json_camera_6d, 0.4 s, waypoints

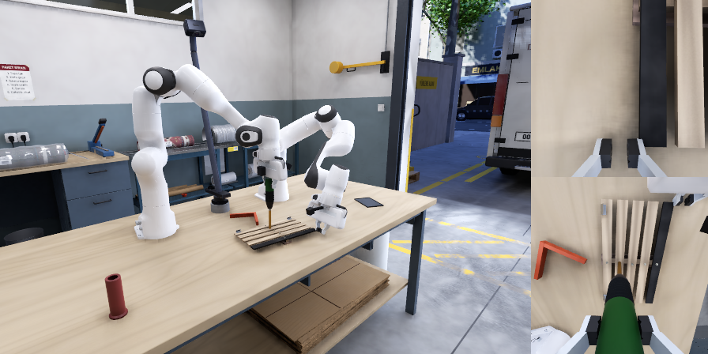R 19 30 1299, 2 97 23, 55 18 -81, 37. L 234 224 1303, -31 95 1, -54 -19 82, 15. Camera 1316, -3 -97 -23
{"right": {"position": [0.019, 0.030, 1.299], "rotation": [0.834, -0.144, 0.533, 0.552, 0.185, -0.813], "gripper": 0.037}, "left": {"position": [0.234, 0.224, 1.303], "rotation": [-0.784, -0.245, -0.570, -0.539, -0.186, 0.822], "gripper": 0.015}}

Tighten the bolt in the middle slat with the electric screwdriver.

{"right": {"position": [0.017, 0.039, 1.301], "rotation": [0.833, -0.148, 0.532, 0.552, 0.180, -0.814], "gripper": 0.000}, "left": {"position": [0.234, 0.224, 1.303], "rotation": [-0.784, -0.245, -0.570, -0.539, -0.186, 0.821], "gripper": 0.015}}
